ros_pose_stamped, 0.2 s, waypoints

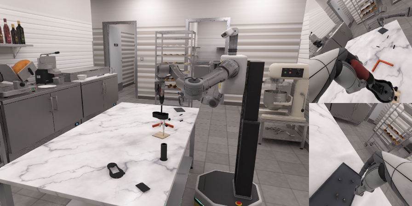R 527 -582 807, 0 0 -100, 51 -86 0, 3, tips 17 37 122, 19 65 124, 7 47 80, -11 44 72. L 547 222 1091, 0 -4 -100, -50 86 -4, 26, tips 15 -30 134, 27 -75 136, 7 -70 135, -11 -68 131. Base. Camera 140 1751 1424, 28 -93 -24, -96 -29 0
right_pose: {position: {x: 0.5271, y: -0.5817, z: 0.8067}, orientation: {x: -0.964, y: -0.265, z: 0.001, w: 0.000}}
right_gripper: {position: 0.0031}
right_thumb: {thumb_x: 0.0174, thumb_y: 0.0366, thumb_z: 0.1221}
right_index: {index_x: 0.0187, index_y: 0.0648, index_z: 0.1238}
right_middle: {middle_x: 0.0070, middle_y: 0.0470, middle_z: 0.0802}
right_ring: {ring_x: -0.0106, ring_y: 0.0437, ring_z: 0.0716}
left_pose: {position: {x: 0.5467, y: 0.2216, z: 1.0906}, orientation: {x: 0.260, y: -0.965, z: 0.021, w: 0.003}}
left_gripper: {position: 0.0257}
left_thumb: {thumb_x: 0.0153, thumb_y: -0.0304, thumb_z: 0.1336}
left_index: {index_x: 0.0267, index_y: -0.0747, index_z: 0.1356}
left_middle: {middle_x: 0.0071, middle_y: -0.0699, middle_z: 0.1350}
left_ring: {ring_x: -0.0110, ring_y: -0.0678, ring_z: 0.1312}
base: {forward: 0.0000, left: 0.0000, turn_left: 0.000}

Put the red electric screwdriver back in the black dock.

right_pose: {position: {x: 0.5268, y: -0.5813, z: 0.8067}, orientation: {x: -0.964, y: -0.267, z: 0.004, w: 0.000}}
right_gripper: {position: 0.0038}
right_thumb: {thumb_x: 0.0173, thumb_y: 0.0361, thumb_z: 0.1221}
right_index: {index_x: 0.0182, index_y: 0.0649, index_z: 0.1239}
right_middle: {middle_x: 0.0070, middle_y: 0.0469, middle_z: 0.0802}
right_ring: {ring_x: -0.0106, ring_y: 0.0430, ring_z: 0.0713}
left_pose: {position: {x: 0.5466, y: 0.2219, z: 1.0947}, orientation: {x: 0.260, y: -0.965, z: 0.026, w: 0.001}}
left_gripper: {position: 0.0105}
left_thumb: {thumb_x: 0.0253, thumb_y: -0.0702, thumb_z: 0.1156}
left_index: {index_x: 0.0212, index_y: -0.0399, index_z: 0.1205}
left_middle: {middle_x: 0.0077, middle_y: -0.0636, middle_z: 0.1324}
left_ring: {ring_x: -0.0111, ring_y: -0.0682, ring_z: 0.1313}
